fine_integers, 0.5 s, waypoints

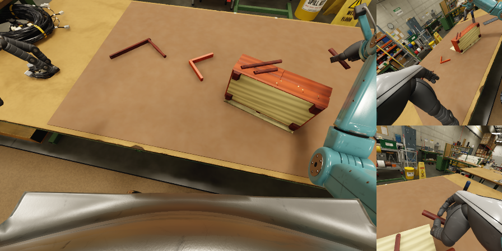R 557 -452 985, 46 15 -87, 31 -95 0, 2, tips 18 34 106, 19 57 108, 6 45 62. L 369 361 1069, -9 -12 -99, -81 58 0, 96, tips 15 12 123, 21 -106 124, 4 -106 125. Base. Camera 132 2 1340, 46 1 -89, 2 -100 0
55736,-45221,98458,-29322,-4585,-7581,246,1827,3383,10620,1893,5750,10790,645,4509,6236,36913,36103,106894,13800,-26753,968,9600,1517,1196,12310,2118,-10564,12425,408,-10617,12530,0,0,0

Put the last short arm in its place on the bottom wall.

55791,-45264,98392,-29420,-4495,-7538,0,1821,3709,10370,1937,5307,10529,650,4430,6299,36973,36049,106880,13897,-26826,1044,9600,1517,1195,12311,2121,-10564,12425,408,-10617,12530,-2001,11702,-493
